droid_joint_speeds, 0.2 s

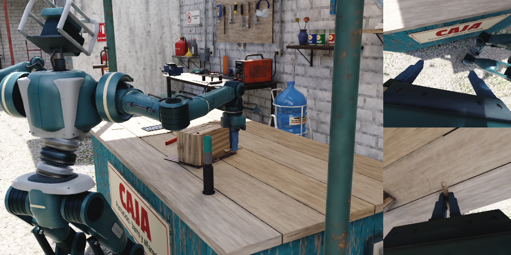R joints 96 125 -89 107 -92 96 36, 166 -607 181, 0 0 -100, -82 -58 0, 11. L joints 94 81 -76 113 -70 90 -35, 391 323 272, 12 -33 -94, -94 -34 0, 109. Torso joints 356. Base. Camera -1184 -928 599, 91 33 -24, 33 -94 -3

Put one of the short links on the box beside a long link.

[-0.09, -0.51, 0.23, 0.03, 0.14, 0.13, 0.67, 1.00, 0.00, 0.00, 0.00, 0.01, 0.00, 0.00, 0.01, 0.01, 0.001, 0.000, 0.000, 0.00]
